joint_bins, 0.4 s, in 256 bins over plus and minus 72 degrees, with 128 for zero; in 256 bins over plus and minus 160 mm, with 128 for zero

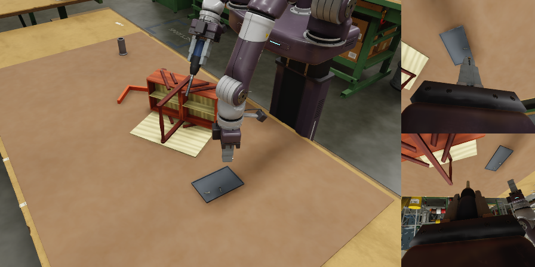R joints -24 6 34 131 1 -25 -1, 386 -48 317, 53 22 -82, -39 92 0, 34. L joints 7 47 30 76 0 27 -41, 492 244 163, 0 0 -100, 55 83 0, 2. Torso joints 838. Base. Camera 944 729 802, -45 -62 -64, -80 59 0

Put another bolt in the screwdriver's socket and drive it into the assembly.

110 141 147 114 129 79 127 0 134 122 123 128 128 139 174 0 128 128 128 128
